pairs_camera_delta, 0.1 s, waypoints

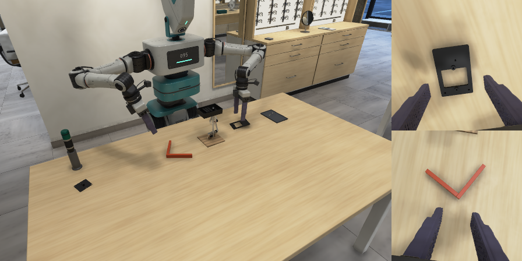R -204 -10 1155, 32 71 63, 49 45 -75, 47. L 258 -92 1477, 1 86 50, 27 48 -83, 88. Base. Camera 784, -3 -85 -53

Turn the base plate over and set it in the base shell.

R: position x=+1 y=+0 z=+0 rotation rx=+0.0 ry=+0.0 rz=-0.1 | L: position x=+1 y=+0 z=+1 rotation rx=+1.3 ry=+1.1 rz=-0.7 | base forward=+0 left=+0 turn_left=+0.0
